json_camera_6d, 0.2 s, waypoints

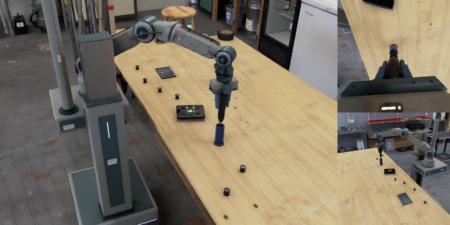R 229 -34 1531, 1 84 53, 95 -18 26, 35. Base. Camera 1006, -1 -84 -54
{"arm": {"position": [0.229, -0.034, 1.531], "rotation": [-0.317, -0.504, 0.804, 0.948, -0.180, 0.261], "gripper": 0.035}, "base": [0.000, 0.000, 0.000]}

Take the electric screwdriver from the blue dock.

{"arm": {"position": [0.224, -0.090, 1.504], "rotation": [-0.316, -0.503, 0.804, 0.949, -0.180, 0.260], "gripper": 0.025}, "base": [0.000, 0.000, 0.000]}
